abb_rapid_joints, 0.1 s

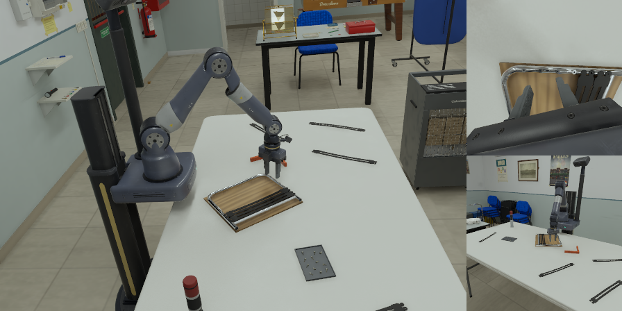R joints -14 53 88 0 41 140, 497 107 63, -5 -2 -100, 81 -59 -3, 44. Torso joints 531. Base. Camera 556 -1395 986, -13 87 -48, 99 9 -10
MoveAbsJ [-13.8,53.1,88.3,-0.2,41.3,140.3], vmax, fine, tool0;
g_MoveTo 44.3;
Set_torso [530.6];
Set_base [0.0,0.0,0.0];

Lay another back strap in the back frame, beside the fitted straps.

MoveAbsJ [-20.2,53.7,85.6,0.0,45.0,136.7], vmax, fine, tool0;
Set_base [0.0,-0.1,0.0];
